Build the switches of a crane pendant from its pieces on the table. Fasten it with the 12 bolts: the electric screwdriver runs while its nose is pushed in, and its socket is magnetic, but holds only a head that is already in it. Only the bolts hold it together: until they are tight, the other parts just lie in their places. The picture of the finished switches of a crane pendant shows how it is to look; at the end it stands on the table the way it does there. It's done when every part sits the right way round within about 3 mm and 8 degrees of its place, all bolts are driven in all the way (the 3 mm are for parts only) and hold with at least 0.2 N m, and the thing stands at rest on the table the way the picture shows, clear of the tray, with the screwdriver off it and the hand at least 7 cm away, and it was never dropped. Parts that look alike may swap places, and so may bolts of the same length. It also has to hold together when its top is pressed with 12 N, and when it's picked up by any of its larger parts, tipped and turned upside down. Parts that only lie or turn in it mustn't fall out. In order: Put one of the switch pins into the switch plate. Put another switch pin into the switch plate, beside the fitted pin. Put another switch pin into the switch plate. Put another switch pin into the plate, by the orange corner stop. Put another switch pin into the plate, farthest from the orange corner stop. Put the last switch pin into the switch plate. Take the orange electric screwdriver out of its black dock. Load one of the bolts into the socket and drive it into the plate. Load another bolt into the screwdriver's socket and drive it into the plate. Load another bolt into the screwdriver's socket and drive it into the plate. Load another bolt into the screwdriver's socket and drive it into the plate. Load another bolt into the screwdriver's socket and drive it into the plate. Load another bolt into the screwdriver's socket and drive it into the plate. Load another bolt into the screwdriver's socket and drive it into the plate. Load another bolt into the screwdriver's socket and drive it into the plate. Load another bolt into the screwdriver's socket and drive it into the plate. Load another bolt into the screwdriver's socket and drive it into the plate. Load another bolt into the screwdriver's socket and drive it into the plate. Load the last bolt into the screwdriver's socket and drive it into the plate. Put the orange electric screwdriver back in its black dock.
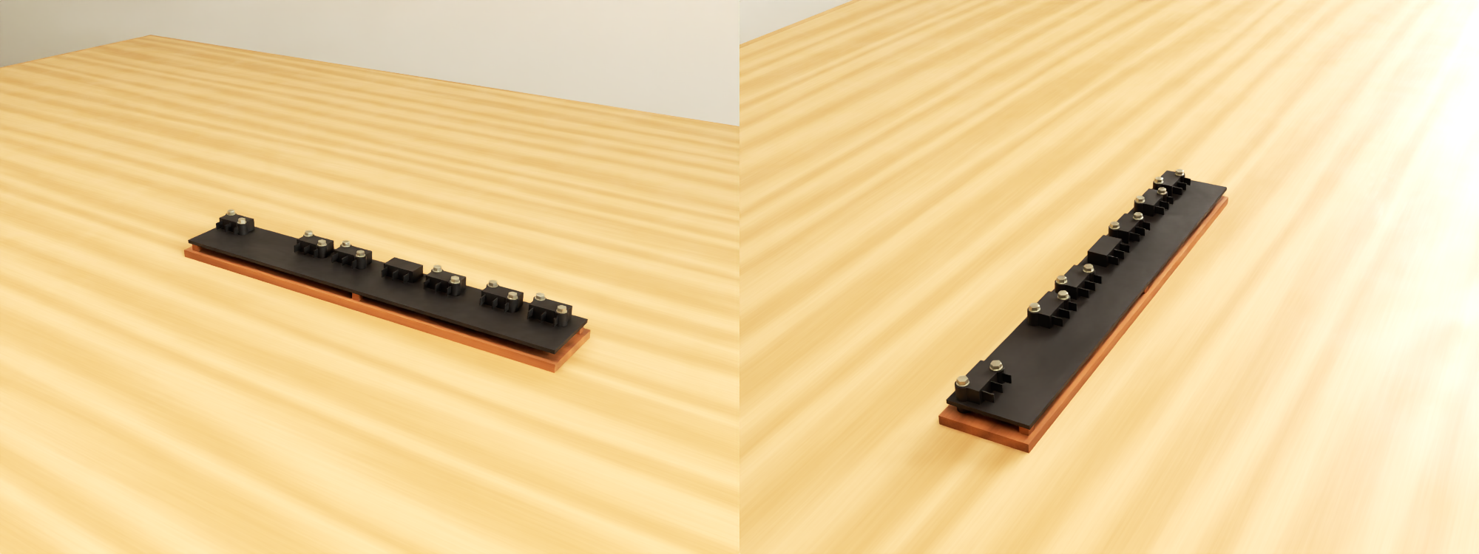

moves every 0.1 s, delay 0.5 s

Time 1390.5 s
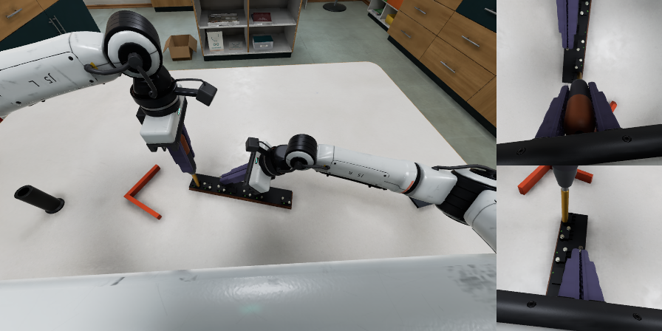C556 R478626318430570515522500598002e595576280 L460597312499600500504500400032e392538283

hold
L499506500
hold
hold
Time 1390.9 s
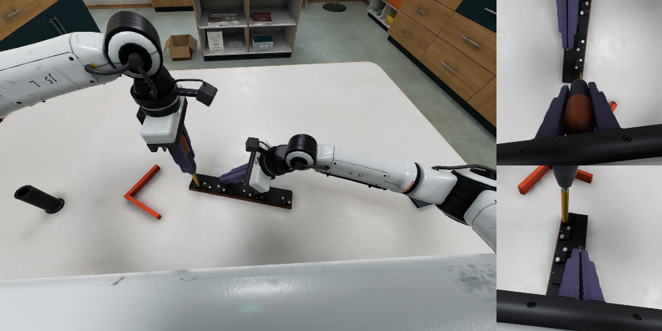C556 R478626318430570515522500598002e595576280 L460597312499600500504500400032e392538283

L500506500
hold
hold
hold
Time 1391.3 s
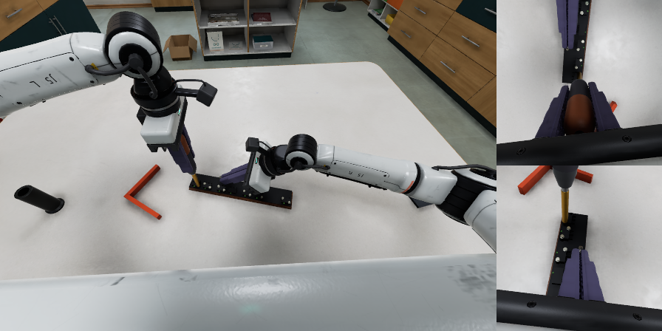C556 R478626317430570515522500598002e595576280 L460597312499600500504500400032e392538283

hold
hold
L500506500
hold
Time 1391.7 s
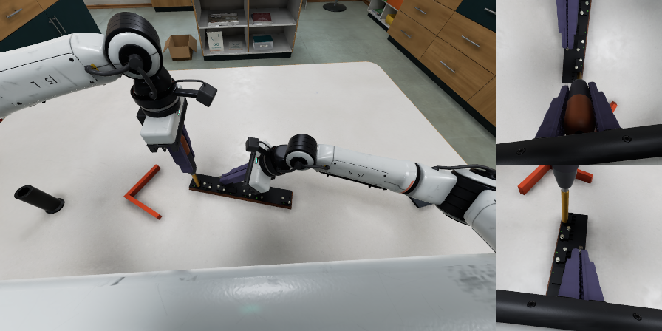C556 R478626317430570515522500598002e595576280 L460597312499600500504500400032e392538283

hold
hold
hold
hold
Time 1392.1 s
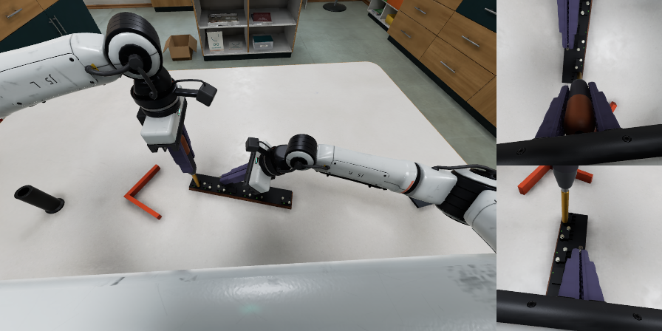C556 R478626317430570515522500598002e595576280 L460597312499600500505500400032e392538283

hold
hold
hold
hold
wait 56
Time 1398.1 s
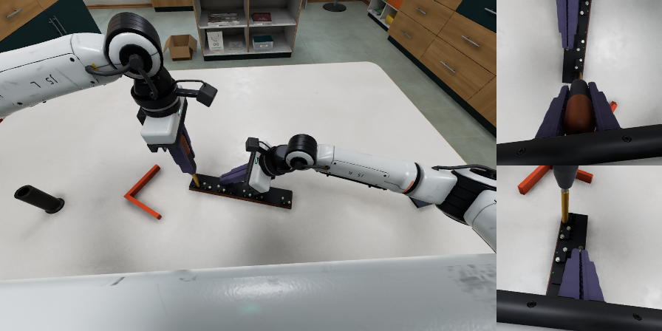C556 R478626318430570515522500598002e595576280 L460597312499600500504500400032e392538283

hold
hold
hold
hold
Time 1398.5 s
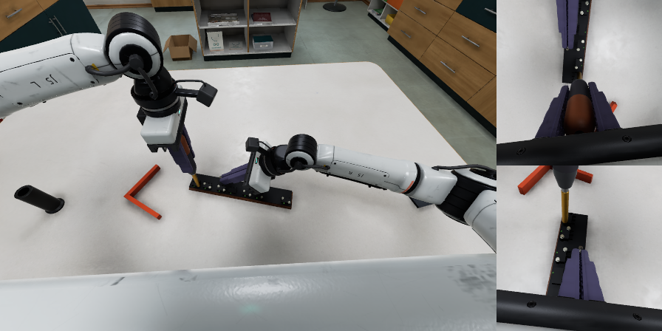C556 R478626318430570515522500598002e595576280 L460597312499600500504500400032e392538283

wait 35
L500505500
L500504500
L500500500
L500494499
L500491499
L500486499
R502507500 L500481500
R502505500 L500479502500499500500
R504500500 L499480503500491500500
R506494500500500499500 L498484502500481500500
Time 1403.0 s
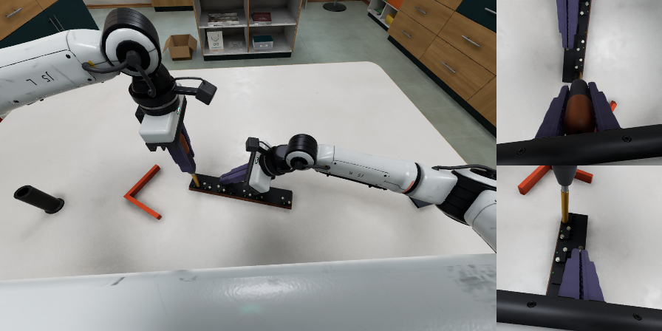C556 R478626317430570515521500598002e595576279 L460596312499600501504501400032e392538283

R503489500500499502500 L496486503500469500500
R498487499500497505500 L495486504500457500500
R489488499500493511500 L494487505500450500500
R481489499500490518500 L494487505500449500500e497486497
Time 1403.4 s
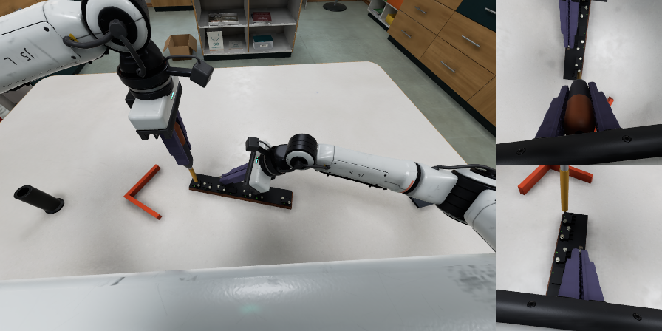C556 R479626317430570515521500598002e596576279 L460588312500600500507500400032e392534283

R477490499500489522500 L494487504500452500500e496479495
R475491500501489524500 L494488504500456500500
R475491499501489525500 L496491503500466500500
R477490499501489525500 L498494502500480501500
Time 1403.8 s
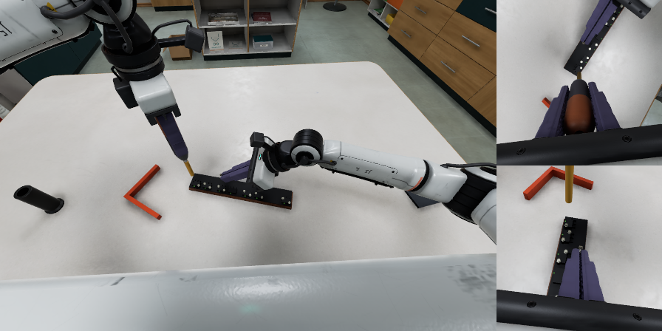C556 R479622317427567513518501598002e598574279 L459582313500600500557500418032e392531283

R479490498502492521500 L499497501500491501500
R482491498502495516500
R484494498501497509500
R486496497
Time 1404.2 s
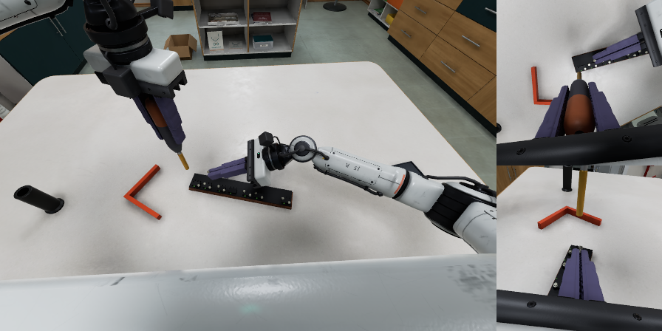C556 R469618317408539498500504600002e593581276 L456577315501600500597499474032e391525281

R489496497
R493498499
R497499499
hold
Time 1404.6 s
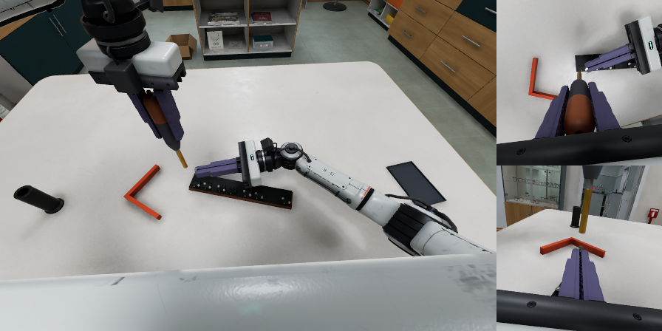C556 R460614316401511488488501599002e579594270 L456576315500600499599500487032e391524281

R500500500
R500500500
hold
hold
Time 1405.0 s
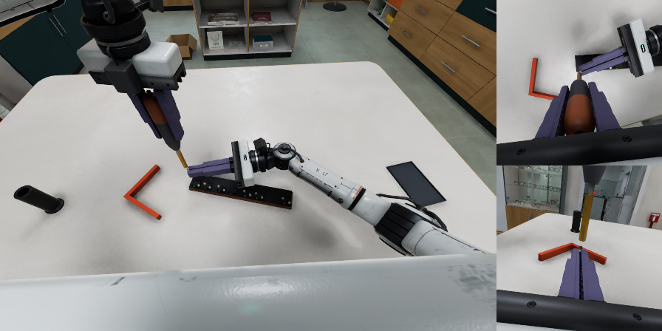C556 R456612315401510487487501599002e575595271 L456576315500600500599500487032e391524281

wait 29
L500500500
L501502500
L501503499
L501503499
L501503499
L501503500
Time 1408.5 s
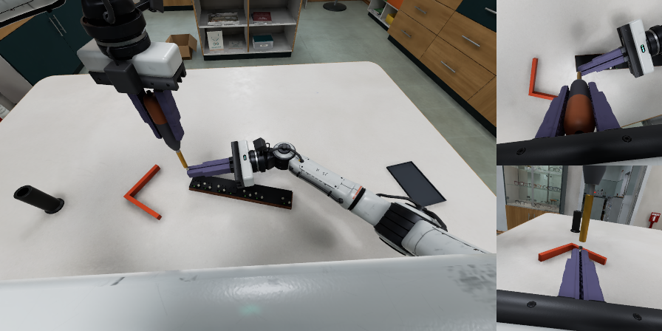C556 R456612315401510487487501599002e575594271 L456576315500600500599500486032e391524281

L501502500
hold
L501500500500508499500
L500500500500518499500
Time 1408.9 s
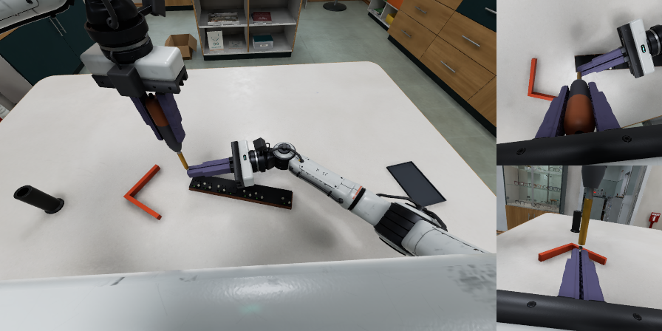C556 R456612315401510487487501599002e575594271 L456577315500600500599500486032e391524282

L500500500500531499500e498500499
L500499499501543499500
L501499499501550500500
L501500499500552500500
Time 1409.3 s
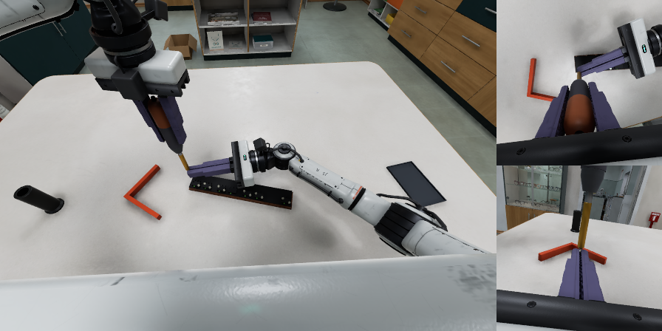C556 R456612315401511487487501599002e575594271 L456578315500600499599500486032e391525282

L501500499500550500500
L500500499500546499500
L500499499499533499500
L500499500499519500500
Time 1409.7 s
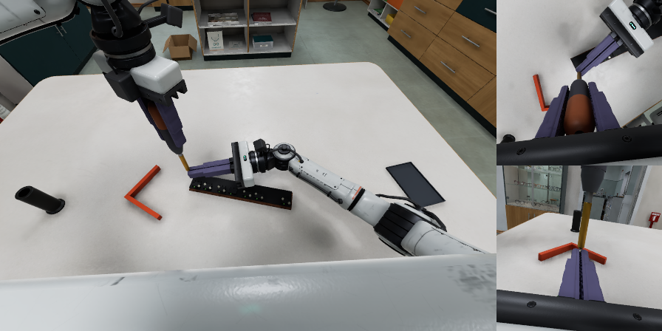C556 R456613315401511487487500599002e575595271 L456579315500600500583500444032e391526281

L500500500500509500500
hold
hold
hold
